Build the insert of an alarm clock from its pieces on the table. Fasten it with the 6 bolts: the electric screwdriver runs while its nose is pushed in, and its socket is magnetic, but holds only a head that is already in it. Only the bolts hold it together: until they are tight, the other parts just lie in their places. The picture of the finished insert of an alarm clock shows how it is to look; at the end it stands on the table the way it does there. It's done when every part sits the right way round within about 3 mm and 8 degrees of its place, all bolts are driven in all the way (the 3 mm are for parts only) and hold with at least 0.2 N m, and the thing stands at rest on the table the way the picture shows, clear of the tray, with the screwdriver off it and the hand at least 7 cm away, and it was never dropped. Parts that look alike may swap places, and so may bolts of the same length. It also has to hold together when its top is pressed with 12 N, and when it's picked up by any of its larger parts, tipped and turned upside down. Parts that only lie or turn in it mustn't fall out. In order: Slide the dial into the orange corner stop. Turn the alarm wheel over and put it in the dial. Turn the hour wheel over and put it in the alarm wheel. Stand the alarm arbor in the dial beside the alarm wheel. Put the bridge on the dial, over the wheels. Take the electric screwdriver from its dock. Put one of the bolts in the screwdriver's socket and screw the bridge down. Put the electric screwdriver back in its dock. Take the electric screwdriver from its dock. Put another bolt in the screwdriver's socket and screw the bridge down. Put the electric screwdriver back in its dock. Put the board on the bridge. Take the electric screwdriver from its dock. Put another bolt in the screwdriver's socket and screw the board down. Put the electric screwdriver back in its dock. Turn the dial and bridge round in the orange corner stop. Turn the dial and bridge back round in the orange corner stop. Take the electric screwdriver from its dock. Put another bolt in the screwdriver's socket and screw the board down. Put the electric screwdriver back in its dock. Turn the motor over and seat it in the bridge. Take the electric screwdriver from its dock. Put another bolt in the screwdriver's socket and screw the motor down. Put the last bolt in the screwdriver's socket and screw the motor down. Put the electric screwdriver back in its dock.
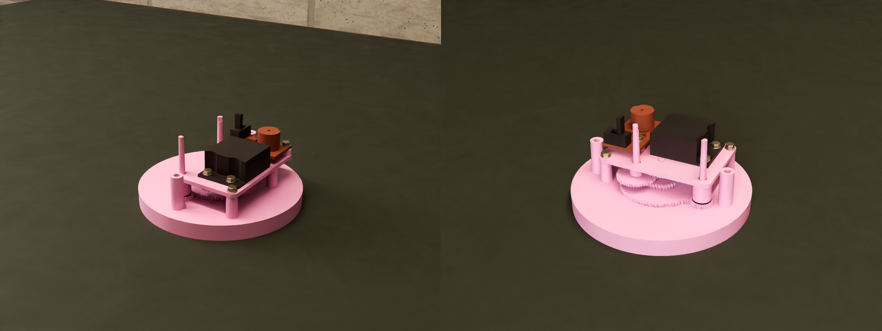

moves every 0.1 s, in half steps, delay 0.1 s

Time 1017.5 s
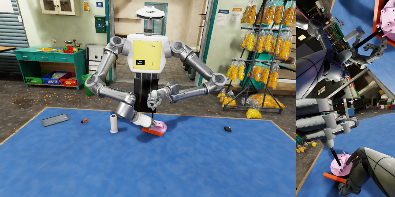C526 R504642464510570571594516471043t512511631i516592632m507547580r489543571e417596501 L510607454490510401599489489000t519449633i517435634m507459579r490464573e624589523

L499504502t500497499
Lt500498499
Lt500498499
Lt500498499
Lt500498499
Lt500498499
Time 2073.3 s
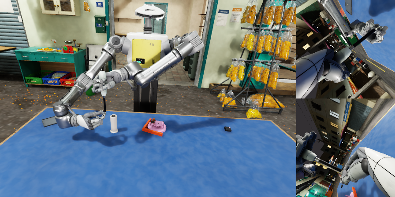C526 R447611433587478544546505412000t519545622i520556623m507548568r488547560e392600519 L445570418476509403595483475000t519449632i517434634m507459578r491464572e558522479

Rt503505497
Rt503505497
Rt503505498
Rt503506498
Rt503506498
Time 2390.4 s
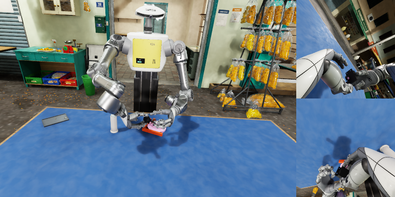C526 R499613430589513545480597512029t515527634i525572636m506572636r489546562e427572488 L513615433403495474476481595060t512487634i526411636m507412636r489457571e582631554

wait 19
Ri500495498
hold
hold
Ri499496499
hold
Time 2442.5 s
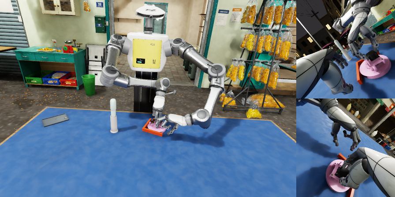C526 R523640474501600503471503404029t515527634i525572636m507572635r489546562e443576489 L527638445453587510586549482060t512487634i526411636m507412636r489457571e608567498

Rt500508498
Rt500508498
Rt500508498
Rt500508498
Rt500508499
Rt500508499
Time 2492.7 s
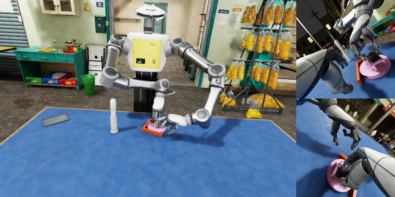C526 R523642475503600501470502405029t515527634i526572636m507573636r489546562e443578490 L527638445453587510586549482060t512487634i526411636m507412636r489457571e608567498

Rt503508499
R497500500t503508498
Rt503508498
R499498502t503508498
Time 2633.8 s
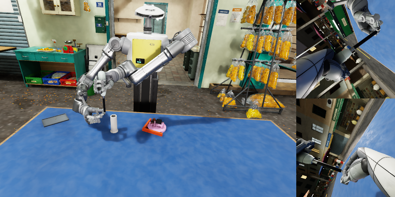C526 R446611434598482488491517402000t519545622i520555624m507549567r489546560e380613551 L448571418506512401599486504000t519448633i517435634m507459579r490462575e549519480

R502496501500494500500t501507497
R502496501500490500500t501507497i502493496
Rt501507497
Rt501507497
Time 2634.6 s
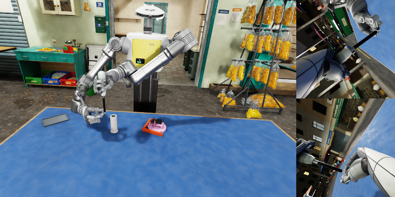C526 R446611434598482493496517402000t519546622i520555624m507549568r489546561e381613550 L448571418506512401599486504000t519448633i517435634m507459579r490462575e549519480

Rt500504499i501496498m500499502r500499502
R503496500t500503499i500497498m500500503r500499503
R503498502m500500504r500499503 L503498502500500500500
R502498504r500499503
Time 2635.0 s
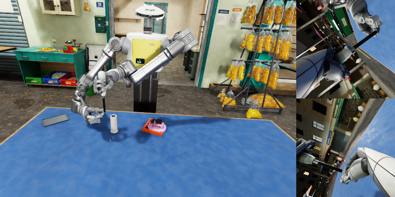C526 R447610434598482493496517402000t519546622i520555624m507547572r489545564e381613550 L448571418506512401599486504000t519448633i517435634m507459579r490462575e549519480

Rt500505498i501495497 L502496504
hold
Rm500500499r500501499
hold
Rm500500498r500501498
hold
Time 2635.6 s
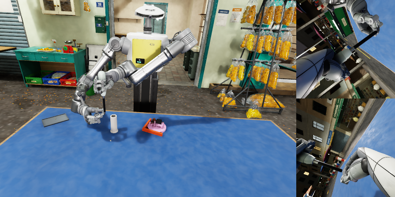C526 R447610434598482493496517402000t519546622i520555624m507547573r489545565e381613550 L448571418506511401599486504000t519448633i517435634m507459579r490462575e549519480

hold
Rr500500499
Rm499500499
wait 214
R499500502 L503492502
R495504504 L503486502
R490508503498498503500t499500501i500500501m500500501r500500501 L505474503
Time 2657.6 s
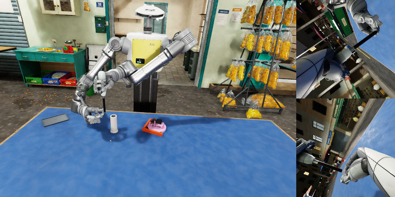C526 R446611434598482493496517402000t519546622i520555624m507547571r489545563e381613550 L449570418506511401599486504000t519448633i517435634m507459579r490462575e549519480

R486512502494494505500t497485506i498516506m500501503r500499504 L508462506
R487512501490490510500t494470508i496532508m500500505r500499506 L526462508
R493510500484484516500t494470507i497533507m500500503r500499506 L546468510502502501500e545472505
R498510499481480521500t496475503m500500506r500499505 L573478514500504500500
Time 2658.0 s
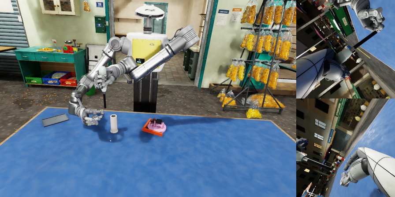C526 R443614434599485497499513401010t516533628i518570630m507548574r489544567e383614549 L451564418506512401599486504000t519448633i517435634m507459579r490462574e552514481

R501510498477480523500t498489500m500499505 L592490518500504500500
R501510498477480523500t499495500r500500501 L602498522502504501500e598496513
R501508498478478524500t500499500m500500501 L605498525502504501500
R500508500478478524500 L605498527500504500500e605498525
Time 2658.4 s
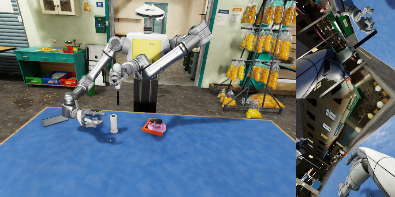C526 R443617434599502513513498401042t512510631i516591633m507547580r489543572e386612541 L468562422502511401599486501000t519448633i517435634m507459579r490462574e571511483

R500508500478478524500 L607496528500504500500
R503508500478478524500 L605496527502504501500e605500539
R504508501477478523500 L602500525503504500500
R503508502478478521500 L602500522503504500500
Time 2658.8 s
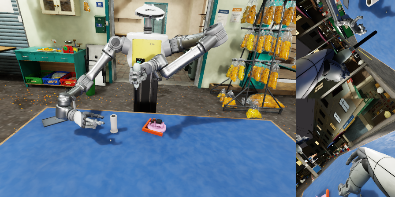C526 R442620434594522527530486406043t512510631i516591633m507547580r489544571e387607532 L490561428498511401599486497000t519448633i517435634m507459579r490462574e594510490

R503510502480478522500 L604498522500506500500e603514562
R504510501478478524500 L609498522500506500500
R503510500478480524500 L609498522502504501500
R503510500477480523500 L603496523502504501500e589518579
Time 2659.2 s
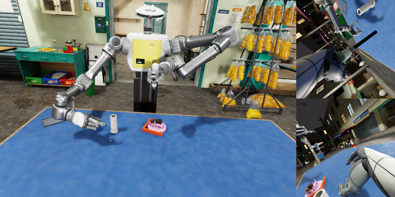C526 R443624434583542536548478415043t512510631i516591633m507547580r489544571e388602524 L512561433494511401599486493000t519448633i517435634m507459579r490462574e616513503

R503510502477478523500 L593498524503504500500
R503510502478478524500 L574500520501504498500
R502510504478478524500 L551500514
R503510502477478523500 L527500507
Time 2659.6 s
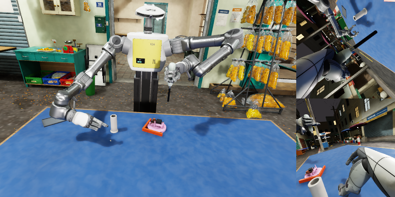C526 R443627434569561540565474428043t512510631i516591633m507547580r489544571e390597518 L532561437491511401599486490000t519448633i517435634m507459579r490462574e633517520

R503510502477478523500
R503510502478480524500
R503508502480480522500
R505508503478478521500
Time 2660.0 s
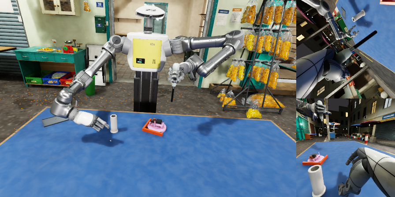C526 R443631433550578537579476444043t512510631i516591633m507547580r489544571e391594514 L535561438491511401598486489000t519448633i517435634m507459579r490462574e636518523

R504510505477478523500
R503512507477478523500
R503510507478478521500
R504512505478478521500
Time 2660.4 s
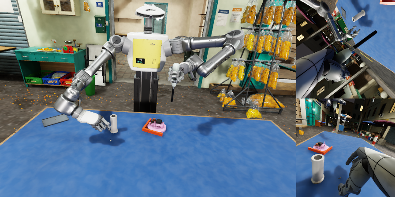C526 R443634434531590530591482462043t512510631i516591633m507547580r489544571e392592512 L535561438491511401598486490000t519448633i517435634m507459579r490462574e636518523

R504514505477480523500
R504514505477480523500
R504512508480478522500
R503512507480480522500
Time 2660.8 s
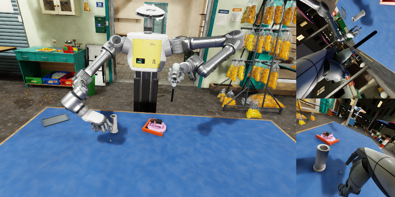C526 R443637434511598517598493479043t512510631i516591633m507547580r489544571e391592513 L535561438491511401598486490000t519448633i517435634m507459579r490462574e636518523

R501512506479482520500
R501508506484484516500
R500504503489488512500
hold
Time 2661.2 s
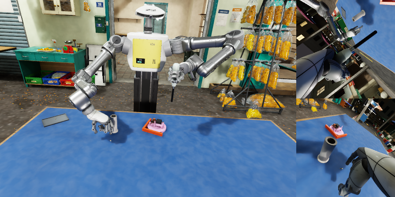C526 R443640434495600503600505493043t512510631i516591633m507547580r489544571e391592513 L535561438491511401598486490000t519448633i517435634m507459579r490462574e636518523

R500500503
hold
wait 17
R499500502
R499506502
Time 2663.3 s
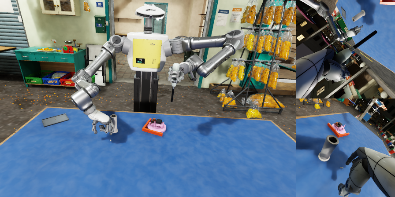C526 R443641434492600501600508496043t512510631i516591633m507547580r489544571e391592513 L535561438491511401598486490000t519448633i517435634m507459579r490462574e636518523

R498512503
R497522505497500500500
R494528505
R494528505
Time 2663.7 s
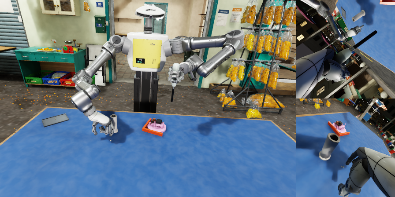C526 R443644434492600500600508495043t512510631i516591633m507547580r489544571e391593514 L535561438491511401598486490000t519448633i517435634m507459579r490462574e636518523

R498520503
R499512502
R500506503
R500502503
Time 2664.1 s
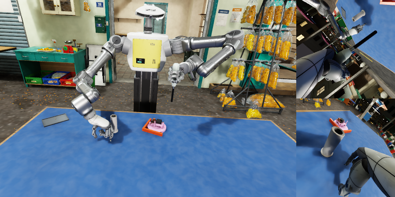C526 R442649434492600500600508495043t512510631i516591633m507547580r489544571e392595515 L535561438491511401598486490000t519448633i517435634m507459579r490462574e636518523

R500500503
R501500498
R503498495
R506498492
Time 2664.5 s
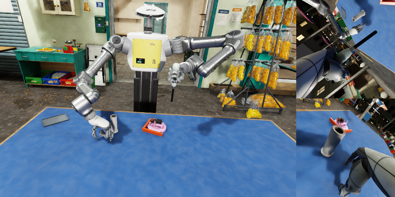C526 R442649434492600500600508495043t512510631i516591633m507547580r489544571e392595515 L535561438491511401598486490000t519448633i517435634m507459579r490462574e636518523

R505500489
R504500488
R504498488
R504496488
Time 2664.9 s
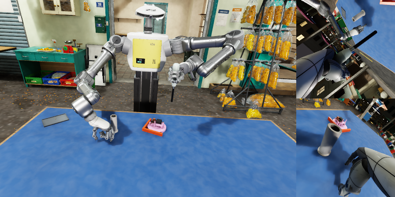C526 R444650431492600500600508496043t512510631i516591633m507547580r489544571e395594512 L535561438491511401598486490000t519448633i517435634m507459579r490462574e636518523

R504498488
R505500486
R505498486
R505496486
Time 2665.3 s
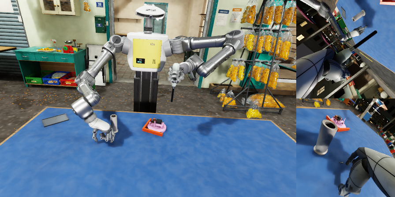C526 R445650428492600500600508496043t512510631i516591633m507547580r489544571e398593509 L535561438491511401598486490000t519448633i517435634m507459579r490462574e636518523

R504496488
R504496488
R502496490
R501496491
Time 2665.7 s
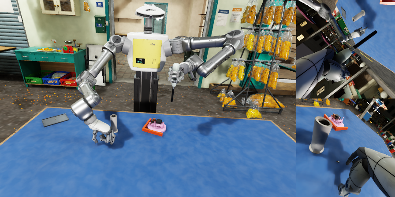C526 R446649425492600500600508496043t512510631i516591633m507547580r489544571e401591506 L535561438491511401598486490000t519448633i517435634m507459579r490462574e636518523

R500498493
R501498496
R500496500
R499494502
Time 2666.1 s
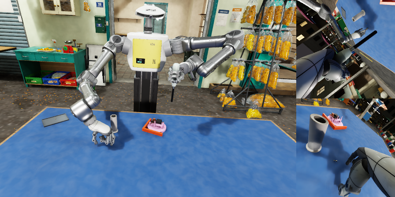C526 R446649423492600500600508495043t512510631i516591633m507547580r489544571e402590505 L535561438491511401598486490000t519448633i517435634m507459579r490462574e636518523

R499492502
R500484503
R499476504
R498470503
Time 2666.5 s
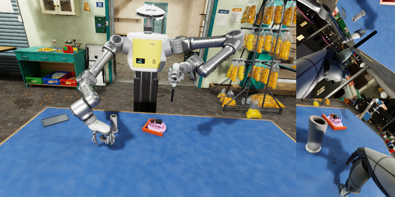C526 R446648422492600500600508495043t512510631i516591633m507547580r489544571e402590505 L535561438491511401598486490000t519448633i517435634m507459579r490462574e636518523

R499466502
R499472502
R499482502
hold
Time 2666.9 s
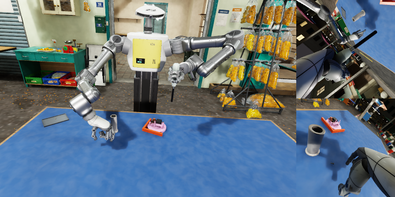C526 R446642422492600500600508495043t512510631i516591633m507547580r489544571e400588504 L535561438491511401598486490000t519448633i517435634m507459579r490462574e636518523

hold
hold
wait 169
R502498504503498500500t501504496i500497496
R506498509506494499500t502507493i500493493
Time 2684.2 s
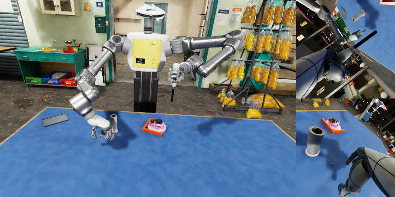C526 R446641422492600500600508495043t512510631i516591633m507547580r489544571e400588504 L535561438491511401598486490000t519448633i517435634m507459579r490462574e636518523

R511500512512490501500t502509492i500491492
R516504516519484501500t502510495i500491495
R519504518523480502500t502509498i501490498
R522504520526476501500i501490499
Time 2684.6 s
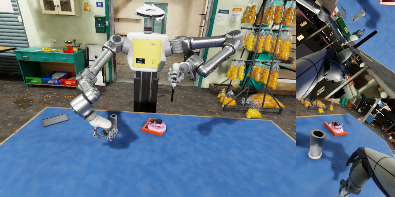C526 R448642425492599508600508504029t514519623i516581624m507547580r489544571e405585501 L535561438491511401598486490000t519448633i517435634m507459579r490462574e636518523

R522504520526476501500i501490500
R521502519522480500500t500503500i501490500
R515500518516486501500t501504500i501495500
R508498513509492501500t501506500i501494500
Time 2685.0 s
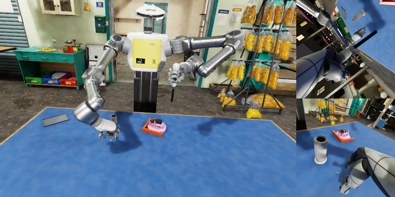C526 R453643429489596524597506521017t516526623i518569624m507547580r489544571e419579492 L535561438491511401599486490000t519448633i517435634m507459579r490462574e636518523

R503498510504496501500t501508500
hold
Rt501506500
Rt500502499i500497499
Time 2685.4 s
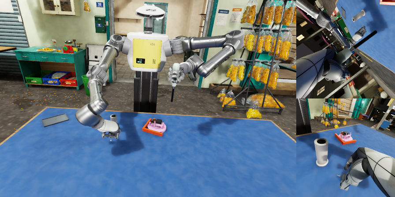C526 R454644430487595529596505526006t517534623i519564624m507547580r489544571e425576490 L535561438491511401598486490000t519448633i517435634m507459579r490462574e636518524

Rt501505498i501495497m500500499r500500498
Rt501502500i500499500m500500501r500499500
Rm500500501r500500501
Ri499502501m500500501r500500501
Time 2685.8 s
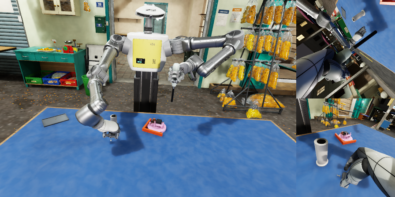C526 R454644430487595529596505526000t518538621i519561623m507547579r489543570e425576490 L535561438491511401598486490000t519448633i517435634m507459579r490462574e636518524

hold
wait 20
R497500508
R498508510500502500500
R496518517500506500500
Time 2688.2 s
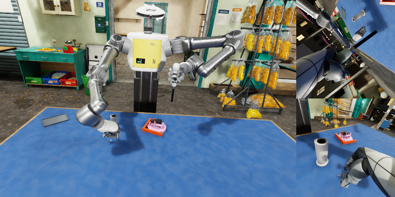C526 R454644430487595529597505526001t518538622i519563624m507547580r489543571e425577490 L535561438491511401598486490000t519448633i517435634m507459579r490462574e636518524

R495526521498508499500
R492530521498508499500
R492530519501508498500
R494524515501506498500
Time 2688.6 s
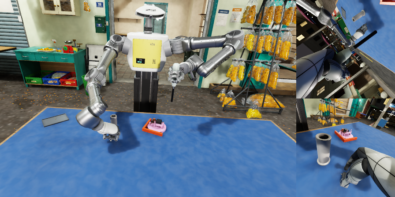C526 R453650433489595529598505520001t518538622i519563624m507547580r489543571e420582494 L535561438491511401598486489000t519448633i517435634m507459579r490462574e636518524

R496516512
R499508509
R499506504
hold
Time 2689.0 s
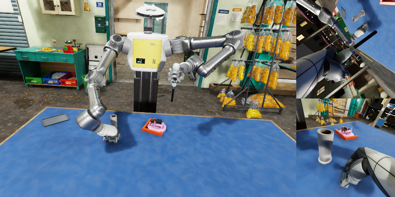C526 R453654435490595530598505518001t518538622i519563623m507547580r489543571e419585496 L535561438491511401598486490000t519448633i517435634m507459579r490462574e636518524

hold
hold
Ri500501501
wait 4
Ri499502501
R498502506
Ri499502502
hold
hold
Rt500501500
R497502505i499503502
hold
hold
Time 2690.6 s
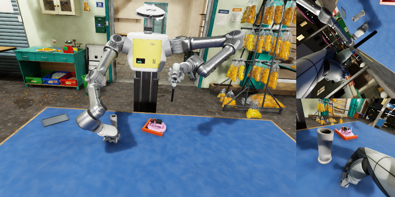C526 R453654435490595529598505518000t518539622i519562623m507547580r489543571e420585495 L535561438491511401598486490000t519448633i517435634m507459579r490462574e636518523

Rt500499500i499503502
hold
hold
hold
Ri499503502
hold
Ri499504502
hold
hold
hold
hold
hold
hold
hold
Ri499504503
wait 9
Ri498504502
hold
hold
hold
hold
hold
hold
hold
hold
Rt500501500i500501501
Rt500504499i500497499m500500498r500500499
Ri501496499m500500496r500500497
Rt500504499r500500497
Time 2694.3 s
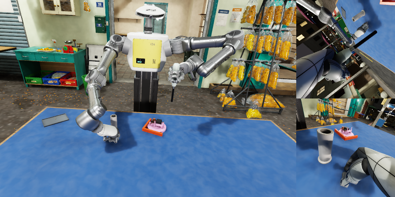C526 R453654435490595529598505518000t518540622i519562623m507547579r489543571e420585495 L535561438491511401598486490000t519448633i517435634m507459579r490462574e636518523

Ri500497499m500500497r500500497
Rt500502500m500500497r500500497
Ri500498500m500500497r500500497
Rm500500497r500501497
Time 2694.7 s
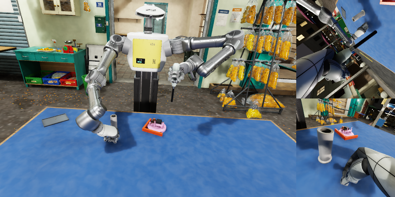C526 R453655435490595530598505518000t519543621i520558622m507547575r489543567e420585495 L535561438491511401598486490000t519448633i517435634m507459579r490462574e636518523

Rt500501500m500501498
Rt500502500i500499500
R499500504m500500499r500501499
hold
